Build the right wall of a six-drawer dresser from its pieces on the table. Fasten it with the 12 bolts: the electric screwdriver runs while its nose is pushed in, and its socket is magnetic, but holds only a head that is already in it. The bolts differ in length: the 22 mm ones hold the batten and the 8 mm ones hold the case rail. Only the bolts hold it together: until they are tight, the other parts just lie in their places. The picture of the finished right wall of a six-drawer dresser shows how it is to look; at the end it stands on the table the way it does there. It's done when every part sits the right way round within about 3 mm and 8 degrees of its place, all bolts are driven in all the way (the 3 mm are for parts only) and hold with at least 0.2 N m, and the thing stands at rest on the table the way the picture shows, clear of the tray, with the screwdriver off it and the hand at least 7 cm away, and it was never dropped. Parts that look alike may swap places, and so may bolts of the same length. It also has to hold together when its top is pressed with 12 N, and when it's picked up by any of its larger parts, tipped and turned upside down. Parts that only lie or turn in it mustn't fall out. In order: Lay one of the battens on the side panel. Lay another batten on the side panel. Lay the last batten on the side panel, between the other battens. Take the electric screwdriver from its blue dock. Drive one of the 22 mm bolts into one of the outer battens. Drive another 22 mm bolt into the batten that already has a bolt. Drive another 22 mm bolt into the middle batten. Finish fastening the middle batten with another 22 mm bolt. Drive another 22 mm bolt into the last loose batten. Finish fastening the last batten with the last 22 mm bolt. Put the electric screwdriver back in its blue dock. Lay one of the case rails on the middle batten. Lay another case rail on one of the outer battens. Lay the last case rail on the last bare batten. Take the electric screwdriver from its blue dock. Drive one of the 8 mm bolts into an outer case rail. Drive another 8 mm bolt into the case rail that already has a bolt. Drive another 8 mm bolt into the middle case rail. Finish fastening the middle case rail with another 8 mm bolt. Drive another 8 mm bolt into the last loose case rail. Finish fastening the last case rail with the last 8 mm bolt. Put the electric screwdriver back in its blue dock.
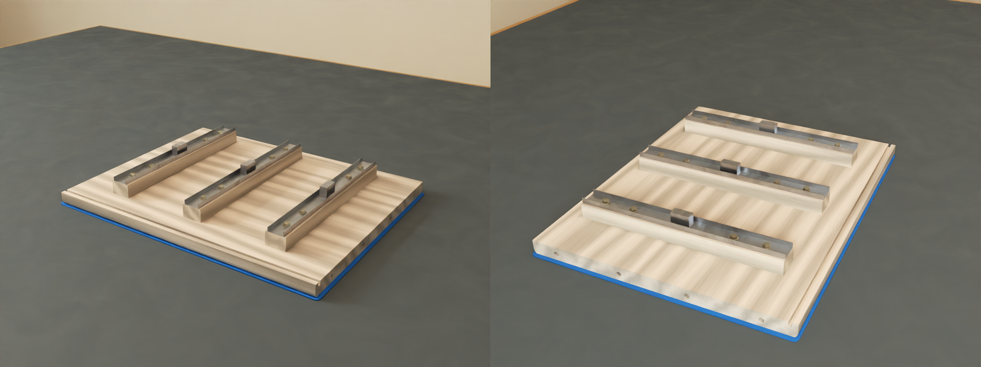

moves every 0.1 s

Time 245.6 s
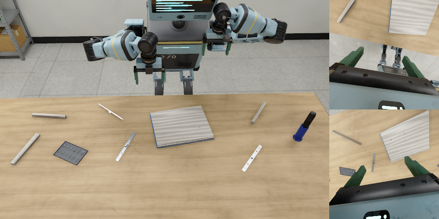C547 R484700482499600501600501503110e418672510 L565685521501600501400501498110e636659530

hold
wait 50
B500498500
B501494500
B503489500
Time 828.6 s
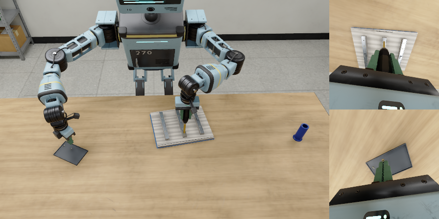C547 R385765443511599501577492436002e364690516 L527738460501600502400501497029e587689509

R547479515505518486500
R550481516505519485500
R553487518506519484500 L500505500
R554490519507519484500 L500504500
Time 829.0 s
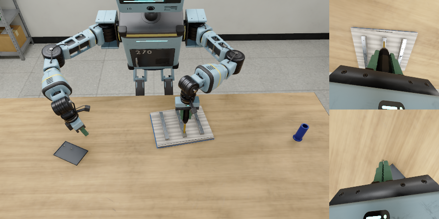C547 R406757450532595502553484417002e361688520 L527738460501600502400501497029e586688509

R555495518509519484500e497503503
R552500516510518484500
R552506515510518484500
R552511516511517485500
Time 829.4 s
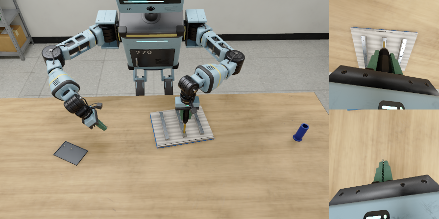C547 R429756457553585503525488404002e360691520 L527738460501600502400501497029e586688509

R549512515511515486500e505513496
R545512514510513487500
R535510510507510491500
R525507506504505495500
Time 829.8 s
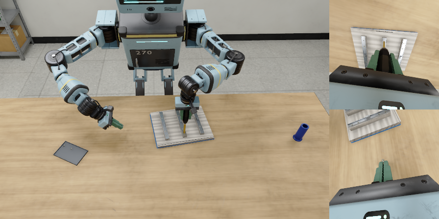C547 R448761463567574503505499400002e363696519 L527738460501600502400501497029e586689509

R515504502501502498500
R507502500
L500504500
hold
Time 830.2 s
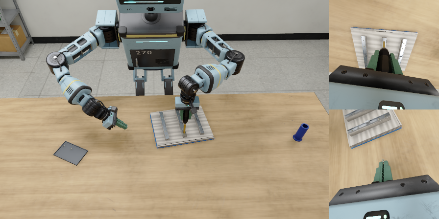C547 R452762464569573502503500400002e364697518 L527738460501600502400501497029e586689509

hold
hold
L500504500
hold
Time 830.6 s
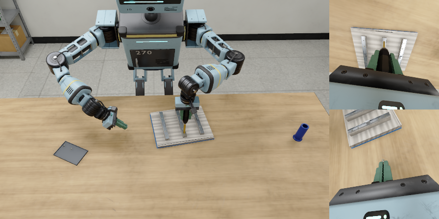C547 R452762464569573502503500400002e364697518 L527738460501600502400501497029e586689509

hold
L500504500
hold
hold
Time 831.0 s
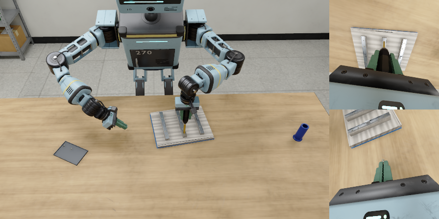C547 R452762464569573502503500400002e364697518 L527738460501600502400501497029e586689509

hold
L500504500
hold
hold
